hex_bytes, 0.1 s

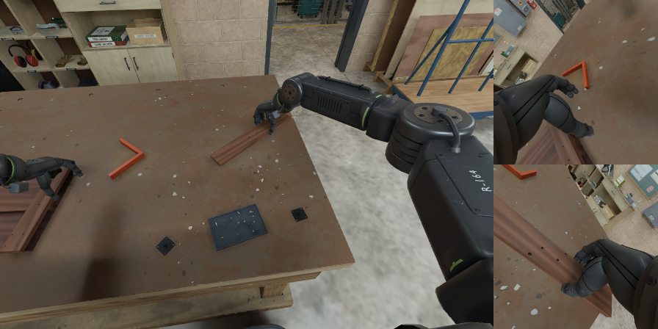R 60 474 571, 0 100 0, -66 0 75, 44, tips 13 11 105, 17 67 105, 3 67 105, -11 67 102, -23 64 92. L -484 488 351, 0 100 0, -23 0 -97, 66, tips 13 0 105, 20 -79 106, 5 -79 106, -8 -34 55, -18 -33 50. Base. Camera 592, 0 76 65, 100 0 0

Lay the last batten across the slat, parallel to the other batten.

7F57F9802800800800A3280080080080080080080080080080080080080080080080C7FB7FA8008008002E9800800800800800800800800800800800800800800800800829800
